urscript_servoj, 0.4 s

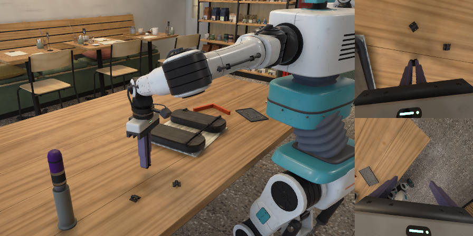R joints 87 106 -65 118 102 -110 -121, 262 -493 284, 0 0 -100, -70 -72 0, 112. L joints 95 105 -118 114 79 -69 45, 266 509 44, 0 0 -100, -55 84 0, 10. Torso joints 361. Base. Camera -483 880 565, 76 -51 -40, -55 -83 0
servoj([1.5221, 1.8420, -1.1264, 2.0548, 1.7781, -1.9156, -2.1184]) # right
rq_move(32) # right
servoj([1.6541, 1.8371, -2.0555, 1.9963, 1.3728, -1.2112, 0.7800]) # left
rq_move(234) # left
set_torso([0.361])
set_base([0.000, 0.000, 0.0000])

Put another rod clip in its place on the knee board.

servoj([1.6940, 1.8381, -1.8964, 2.0398, 1.4448, -1.4043, 1.0511]) # left
rq_move(255) # left
set_base([0.000, 0.000, 0.0003])
